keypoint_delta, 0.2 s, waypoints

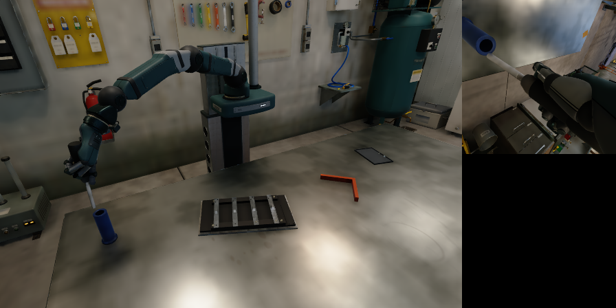R -475 330 577, -86 45 -24, 44 42 -79, 0, tips 65 96 78, 22 50 87, 6 40 75. Base. Camera 600, -2 47 88, 100 5 0

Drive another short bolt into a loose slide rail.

R501484499499499502499499501t500499502i500498495m499500492 B500500500
